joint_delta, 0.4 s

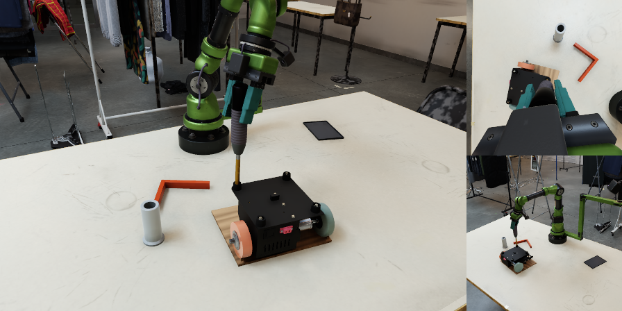R joints -51 20 -70 92 -154 -82 -100, 408 -99 276, 10 -33 -94, -96 -29 0, 38. Camera 999 -427 557, -77 42 -49, 47 88 2

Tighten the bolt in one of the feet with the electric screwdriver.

R500499500499501498500490
